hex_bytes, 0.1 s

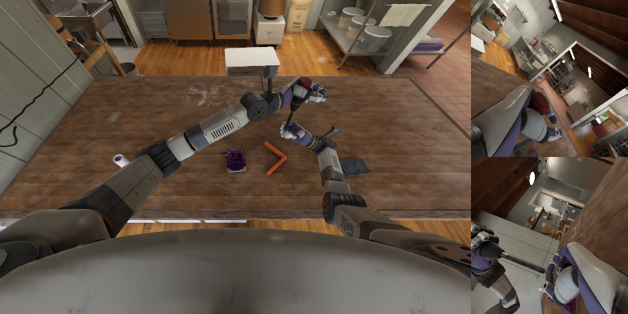R 199 499 443, -87 -35 -34, -37 3 93, 0, tips 18 38 106, 19 51 108, 6 43 71, -10 41 63, -21 40 56. L 270 305 428, 96 1 -26, -26 3 -96, 11, tips 16 -14 127, 20 -36 118, 6 -43 77, -10 -39 76, -22 -36 74. Base. Head 0 58. Camera 655, 0 85 53, 100 0 0

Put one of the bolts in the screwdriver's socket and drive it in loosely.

800800800800800800FFF800800800800800800800800800800800800800800800800800800800800800FFF800800800800800800800800800800800800800800800800800800800800
